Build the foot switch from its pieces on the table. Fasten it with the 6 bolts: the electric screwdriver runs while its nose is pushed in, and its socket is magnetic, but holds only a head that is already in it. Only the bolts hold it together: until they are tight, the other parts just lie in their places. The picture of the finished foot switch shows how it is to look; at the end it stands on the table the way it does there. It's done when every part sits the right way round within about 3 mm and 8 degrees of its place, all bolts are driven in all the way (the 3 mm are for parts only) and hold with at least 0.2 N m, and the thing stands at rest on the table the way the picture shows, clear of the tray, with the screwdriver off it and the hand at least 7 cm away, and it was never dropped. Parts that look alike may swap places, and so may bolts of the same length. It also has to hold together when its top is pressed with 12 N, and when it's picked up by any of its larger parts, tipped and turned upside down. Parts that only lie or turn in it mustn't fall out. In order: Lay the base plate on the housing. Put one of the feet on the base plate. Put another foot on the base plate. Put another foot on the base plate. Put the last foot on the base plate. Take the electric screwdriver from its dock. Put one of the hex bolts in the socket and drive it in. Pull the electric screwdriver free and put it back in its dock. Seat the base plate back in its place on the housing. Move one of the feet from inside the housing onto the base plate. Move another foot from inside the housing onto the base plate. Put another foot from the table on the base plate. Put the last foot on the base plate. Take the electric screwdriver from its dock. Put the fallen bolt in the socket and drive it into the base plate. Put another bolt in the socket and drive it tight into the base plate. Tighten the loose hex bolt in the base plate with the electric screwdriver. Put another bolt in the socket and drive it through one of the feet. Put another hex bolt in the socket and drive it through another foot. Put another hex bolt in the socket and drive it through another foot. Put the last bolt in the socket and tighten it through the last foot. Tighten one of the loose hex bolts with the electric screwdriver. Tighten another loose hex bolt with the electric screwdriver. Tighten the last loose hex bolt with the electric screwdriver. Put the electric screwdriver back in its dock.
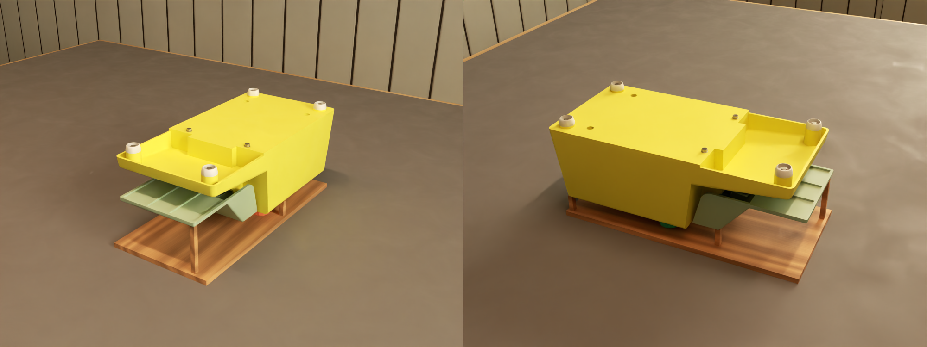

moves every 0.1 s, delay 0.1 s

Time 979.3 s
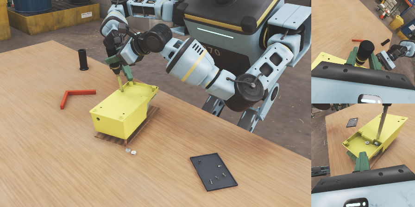C530 R477634525537548420410498457000e459588643 L462599498424547545535472589033e568612455

hold
hold
hold
hold
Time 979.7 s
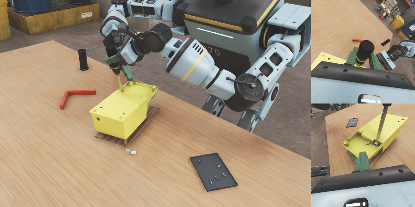C530 R477634525537548420410498457000e459588643 L462599498424547544535472590033e568612455

hold
hold
L497506491
hold
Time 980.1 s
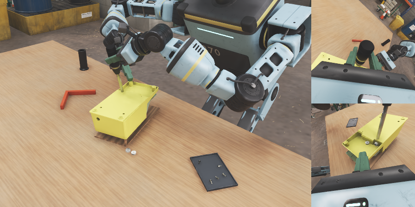C530 R477634525537548420410498457000e459588643 L462599499424547544535472589033e568612455

hold
hold
hold
hold
